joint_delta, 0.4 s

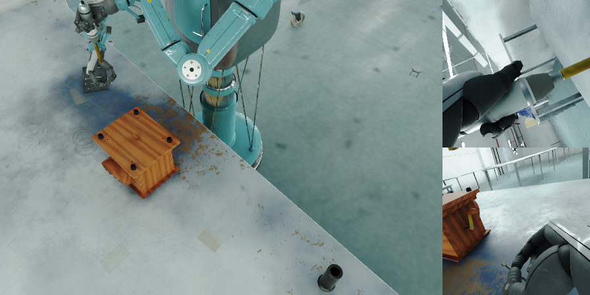R joints 23 47 -51 98 94 -22 12, 425 -109 89, -16 81 -57, 98 18 -1, 0, tips 18 40 106, 19 53 107, 7 43 68. L joints 53 -1 -63 117 -22 -94 -21, 496 -31 379, 83 43 -34, -49 87 -10, 0, tips 65 -96 79, 21 -34 78, 5 -33 68. Torso joints 345. Base. Camera 798 879 1042, -40 -43 -80, -74 67 1

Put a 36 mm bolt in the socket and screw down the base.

R414401628451704455323501t500501500i500498499m500500500 L500499502501502498500500t500500500i500500494m500497494 B500500500
